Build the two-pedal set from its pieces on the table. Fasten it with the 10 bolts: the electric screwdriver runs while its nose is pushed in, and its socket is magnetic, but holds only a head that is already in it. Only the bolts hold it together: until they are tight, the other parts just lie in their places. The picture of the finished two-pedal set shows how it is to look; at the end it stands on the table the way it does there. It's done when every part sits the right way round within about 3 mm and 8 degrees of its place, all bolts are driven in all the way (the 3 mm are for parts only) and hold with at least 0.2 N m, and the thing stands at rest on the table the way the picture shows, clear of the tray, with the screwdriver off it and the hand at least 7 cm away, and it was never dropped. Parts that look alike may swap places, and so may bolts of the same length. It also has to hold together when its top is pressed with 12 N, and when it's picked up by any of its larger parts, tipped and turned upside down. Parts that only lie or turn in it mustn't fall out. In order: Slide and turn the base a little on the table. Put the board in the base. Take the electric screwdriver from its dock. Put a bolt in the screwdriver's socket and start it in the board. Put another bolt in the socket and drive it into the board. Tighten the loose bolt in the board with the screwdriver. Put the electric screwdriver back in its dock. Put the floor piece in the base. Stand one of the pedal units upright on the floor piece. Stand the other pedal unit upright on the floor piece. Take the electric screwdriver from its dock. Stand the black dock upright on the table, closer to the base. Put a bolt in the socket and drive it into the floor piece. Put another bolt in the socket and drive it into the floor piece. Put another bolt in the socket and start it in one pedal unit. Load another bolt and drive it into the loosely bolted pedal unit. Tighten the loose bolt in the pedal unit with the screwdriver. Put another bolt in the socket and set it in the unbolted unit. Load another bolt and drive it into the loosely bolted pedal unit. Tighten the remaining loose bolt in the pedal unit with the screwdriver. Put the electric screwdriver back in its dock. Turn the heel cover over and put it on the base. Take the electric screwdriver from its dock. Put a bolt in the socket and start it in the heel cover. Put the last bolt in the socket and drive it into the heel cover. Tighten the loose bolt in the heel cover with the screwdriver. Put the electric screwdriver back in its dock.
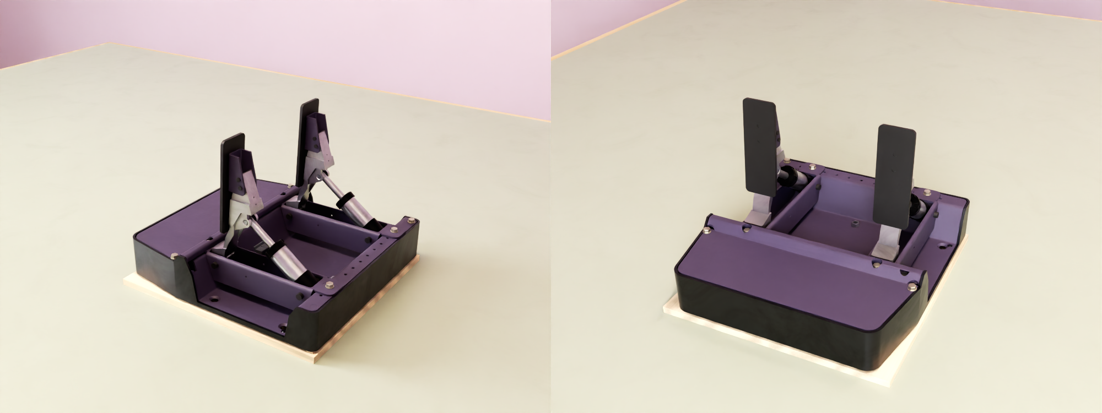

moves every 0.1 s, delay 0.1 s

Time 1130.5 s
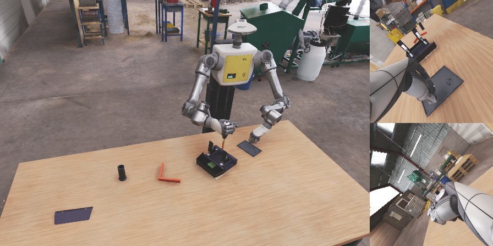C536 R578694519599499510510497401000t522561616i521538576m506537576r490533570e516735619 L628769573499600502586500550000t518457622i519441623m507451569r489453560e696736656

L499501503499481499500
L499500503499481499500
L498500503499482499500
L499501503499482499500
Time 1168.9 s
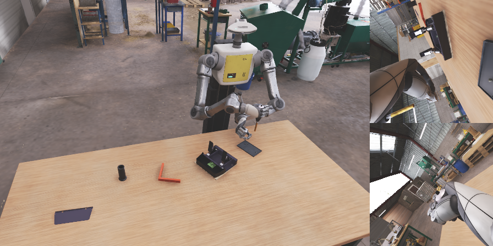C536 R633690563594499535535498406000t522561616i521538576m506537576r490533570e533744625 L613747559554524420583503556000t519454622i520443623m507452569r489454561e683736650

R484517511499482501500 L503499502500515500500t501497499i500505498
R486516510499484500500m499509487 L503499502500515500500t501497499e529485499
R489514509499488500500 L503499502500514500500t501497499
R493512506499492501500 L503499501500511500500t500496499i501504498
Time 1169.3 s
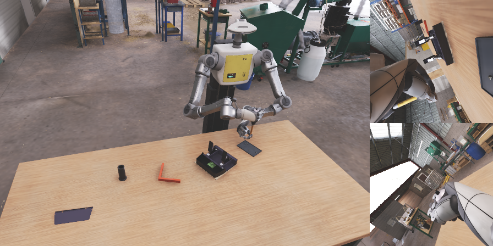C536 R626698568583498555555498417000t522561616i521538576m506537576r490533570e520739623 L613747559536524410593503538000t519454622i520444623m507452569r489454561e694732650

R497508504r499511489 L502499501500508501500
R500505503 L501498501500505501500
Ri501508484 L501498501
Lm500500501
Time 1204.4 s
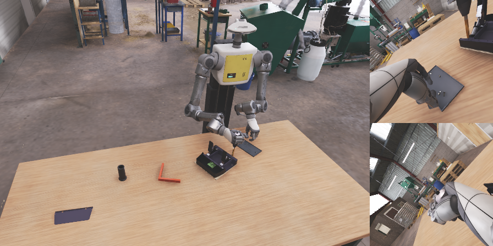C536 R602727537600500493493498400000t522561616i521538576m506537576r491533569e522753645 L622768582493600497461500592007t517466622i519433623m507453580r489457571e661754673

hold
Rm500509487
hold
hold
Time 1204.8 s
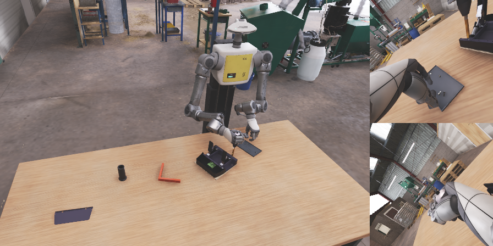C536 R602727537600500493493498400000t522561616i521538576m506537576r491533569e522753645 L622768582492600497461500592007t517466622i519433623m507453580r489457571e661754673

Rr499511490
hold
Rm499509488
hold
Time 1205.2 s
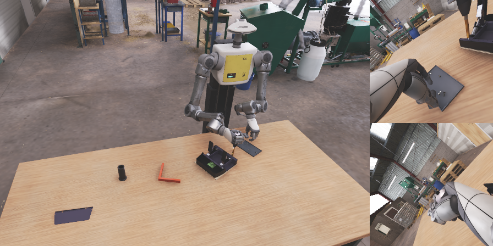C536 R602727537600500493493498400000t522561616i521538576m506537576r490533570e522753645 L622768582493600497461500592007t517466622i519433623m507453580r489457571e661754673

hold
hold
hold
hold
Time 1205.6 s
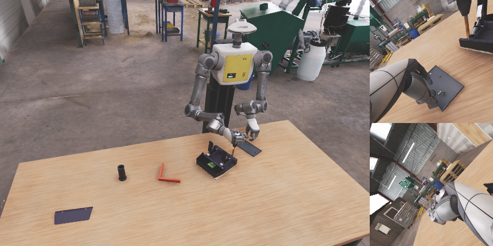C536 R602727537600500493493498400000t522561616i521538576m506537576r490533570e522753645 L622768582493600497461500592007t517466622i519433623m507453580r489457571e661754673

hold
R501498502
R501497502m500509487
hold
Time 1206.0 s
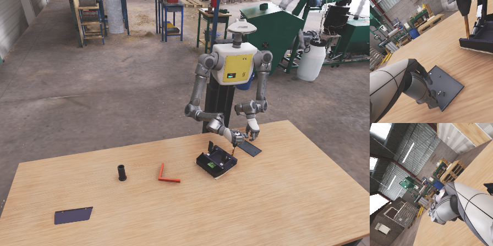C536 R602727537600500493493498400000t522561616i521538576m506537576r490533570e522753645 L622768582493600497461499592007t517466622i519433623m507453580r489457571e661754673

R500498502r498511490
R500499502
R501500501
R501500501
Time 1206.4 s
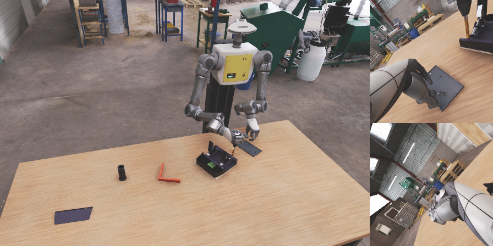C536 R602727537600500493493498400000t522561616i521538576m506537576r490533570e522753645 L622768582492600497461500592007t517466622i519433623m507453580r489457571e661754673

Rr499511489
hold
hold
hold
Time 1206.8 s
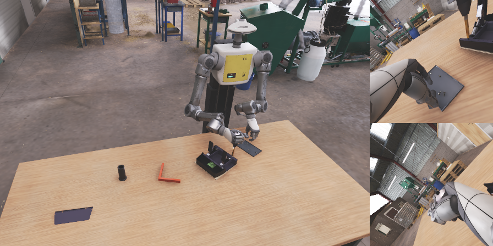C536 R602727537600500493493498400000t522561616i521538576m506537576r490533570e522753645 L622768582493600497461499592007t517466622i519433623m507453580r489457571e661754673

Rm501509487
Rr500511490
hold
hold
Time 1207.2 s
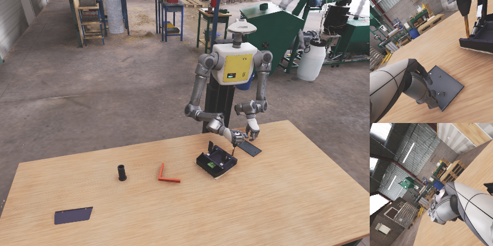C536 R602727537600500493493498400000t522561616i521538576m506537576r490533570e522753645 L622768582493600497461500592007t517466622i519433623m507453580r489457571e661754673

hold
hold
hold
Rm500509488
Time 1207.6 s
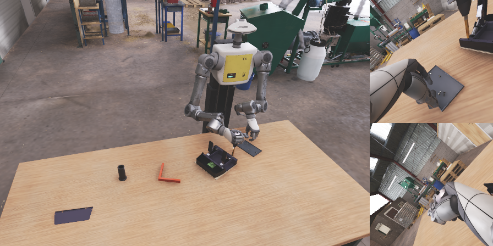C536 R602727537600500493493498400000t522561616i521538576m506537576r491533570e522753645 L622768582492600497461500592007t517466622i519433623m507453580r489457571e661754673

hold
Rr499511489
hold
hold
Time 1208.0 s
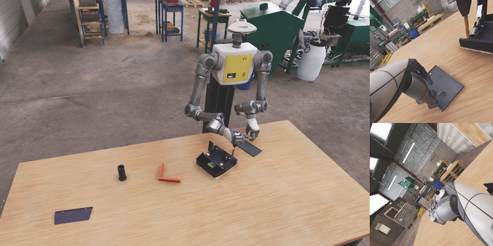C536 R602727537600500493493498400000t522561616i521538576m506537576r490533570e522753645 L622768582493600497461500592007t517466622i519433623m507453580r489457571e661754673

Rm499509487
hold
hold
hold
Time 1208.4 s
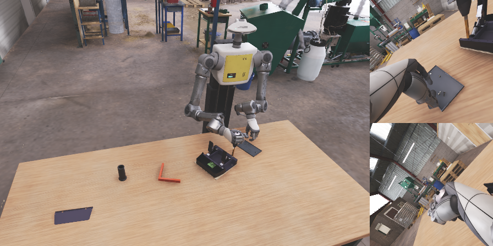C536 R602727537600500493493498400000t522561616i521538576m506537576r490533570e522753645 L622768582492600497461500592007t517466622i519433623m507453580r489457571e661754673

hold
hold
hold
hold
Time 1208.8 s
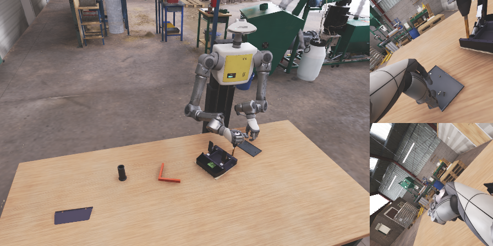C536 R602727537600500493493498400000t522561616i521538576m506537576r490533570e522753645 L622768582493600497461500592007t517466622i519433623m507453580r489457571e661754673

hold
Rm500509488
Rr498511489
hold
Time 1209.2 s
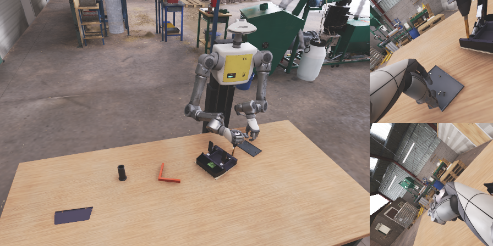C536 R602727537600500493493498400000t522561616i521538576m506537576r490533570e522753645 L622768582493600497461500592007t517466622i519433623m507453580r489457571e661754673

R500498501
hold
R500498500
Rr499511490
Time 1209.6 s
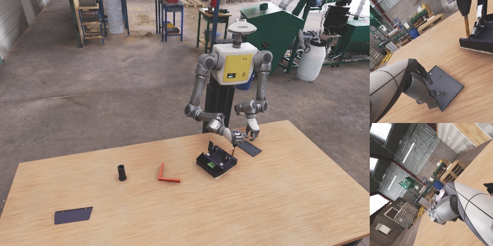C536 R602727537600500493493498400000t522561616i521538576m506537576r490533569e522753645 L622768582493600497461499592007t517466622i519433623m507453580r489457571e661754673

R500499501
R500500502m501509487
hold
Rr500511489
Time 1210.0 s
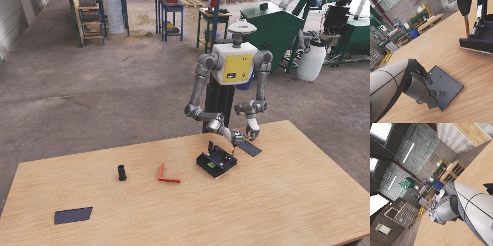C536 R602727537600500493493498400000t522561616i521538576m506537576r490533570e522753645 L622768582492600497461500592007t517466622i519433623m507453580r489457571e661754673

hold
hold
hold
hold
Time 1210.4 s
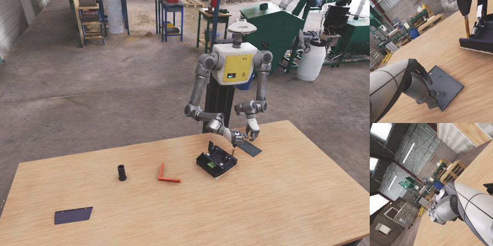C536 R602727537600500493493498400000t522561616i521538576m506537576r491533570e522753645 L622768582493600497461499592007t517466622i519433623m507453580r489457571e661754673

Rm500509487
hold
hold
hold
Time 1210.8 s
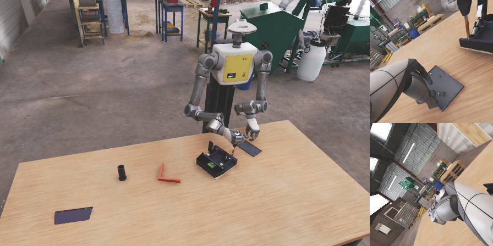C536 R602727537600500493493498400000t522561616i521538576m506537576r491533570e522752645 L622768582493600497461500592007t517466622i519433623m507453580r489457571e661754673

hold
Rm499509488
Rr499511490
hold
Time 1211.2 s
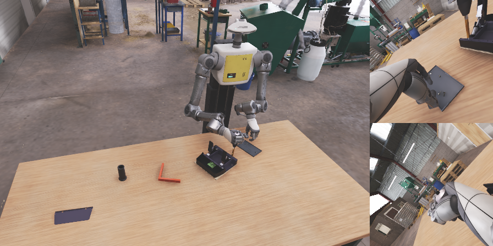C536 R602727537600500493493498400000t522561616i521538576m506537576r491533570e522753645 L622768582493600497461500592007t517466622i519433623m507453580r489457571e661754673

hold
hold
hold
hold
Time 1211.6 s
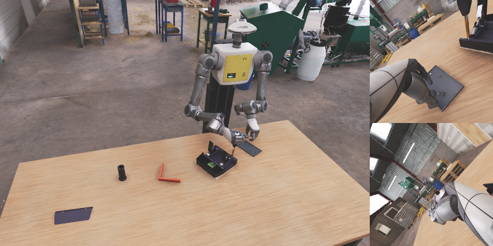C536 R602727537600500493493498400000t522561616i521538576m506537576r490534570e522753645 L622768582493600497461500592007t517466622i519433623m507453580r489457571e661754673

Rm500509487
hold
hold
Rr498511489
